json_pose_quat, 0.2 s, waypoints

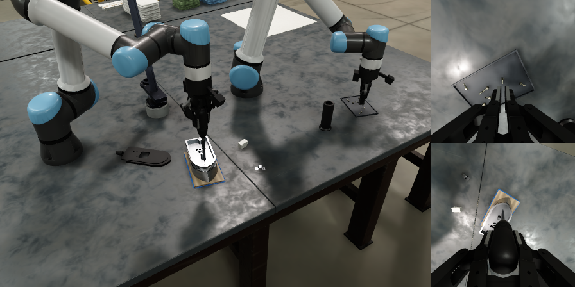R 457 -9 230, 0 -2 -100, 26 -97 2, 35. L 460 722 50, 0 0 -100, 66 -75 0, 6. Camera 1306 -400 865, -70 36 -62, 49 87 -5
{"right": {"position": [0.457, -0.009, 0.230], "rotation": [0.008, 0.991, 0.130, -0.003], "gripper": 0.035}, "left": {"position": [0.460, 0.722, 0.050], "rotation": [0.002, 0.935, 0.355, -0.001], "gripper": 0.006}}

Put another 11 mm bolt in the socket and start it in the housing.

{"right": {"position": [0.457, -0.009, 0.222], "gripper": 0.000}, "left": {"position": [0.459, 0.723, 0.050], "rotation": [0.003, 0.935, 0.355, -0.001], "gripper": 0.008}}
